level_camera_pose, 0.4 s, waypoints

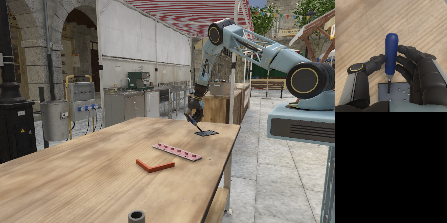R 183 334 1663, -17 92 36, 90 0 44, 25, tips 0 -26 175, 30 23 178, 0 23 178, -30 22 178. Base. Camera 1177, 0 16 99, 100 0 0
R546584666483592536590500544025t500500500i500500500m500500500r500500500 B500500500

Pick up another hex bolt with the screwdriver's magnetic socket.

R547585664483592536590500543010t500524491i500487496m500486495r500487495
